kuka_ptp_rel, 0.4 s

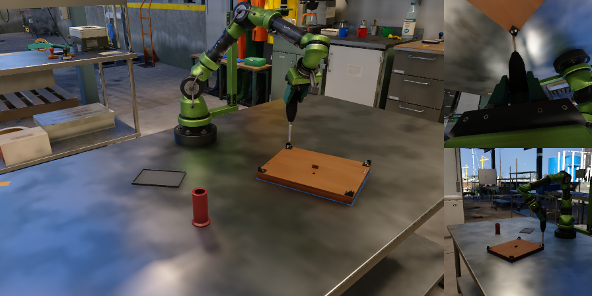R joints -47 35 -48 84 -95 -131 66, 339 169 206, -51 21 -84, -37 -93 -1, 39. Camera 1079 -730 534, -71 57 -40, 63 78 -2

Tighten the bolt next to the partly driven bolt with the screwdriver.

PTP_REL {A1 5.60, A2 1.66, A3 0.87, A4 -3.17, A5 0.89, A6 -3.38, A7 -1.06}
GRIP(30.1)
